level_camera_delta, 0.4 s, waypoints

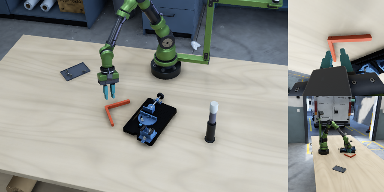R -233 1206 1244, -2 94 -34, 92 16 37, 23. Camera 1287, -4 70 71, 100 5 0

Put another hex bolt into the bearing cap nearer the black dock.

R392518622483536497500
